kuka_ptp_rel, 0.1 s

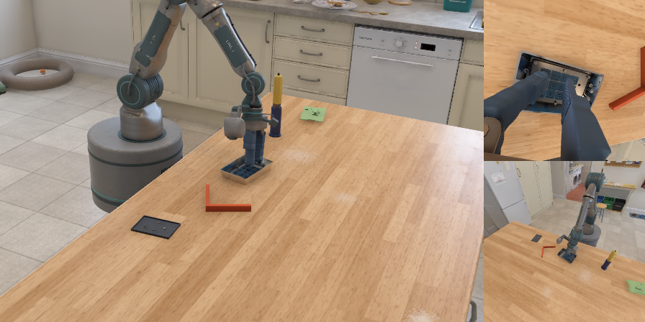R joints 1 20 123 -25 33 -151, 492 -66 48, 11 -24 -97, -17 -96 22, 29. Torso joints 30. Base. Camera 1198 -1686 914, -37 82 -44, 90 43 3

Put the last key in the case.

PTP_REL {A1 0.10, A2 -0.43, A3 -0.15, A4 0.36, A5 0.50, A6 -0.52}
GRIP(35.4)
